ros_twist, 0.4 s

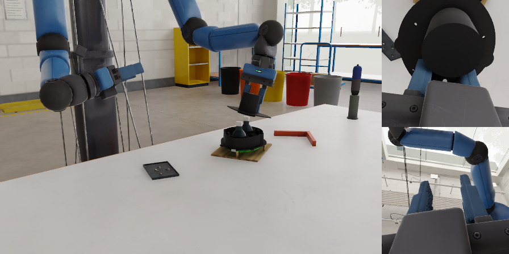R 405 -118 288, -1 98 18, -94 5 -34, 41. L 561 185 169, -8 -26 -96, 83 51 -21, 34. Base. Camera 1277 -635 389, -75 61 -25, 64 77 -1

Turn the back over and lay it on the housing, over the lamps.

right_twist: {linear: {x: 0.000, y: 0.000, z: 0.000}, angular: {x: 0.00, y: 0.00, z: 0.00}}
right_gripper: {position: 0.041}
left_twist: {linear: {x: 0.064, y: 0.140, z: -0.044}, angular: {x: 0.55, y: -0.21, z: -0.29}}
left_gripper: {position: 0.024}
cmd_vel: {linear: {x: 0.000, y: 0.000}, angular: {z: 0.000}}
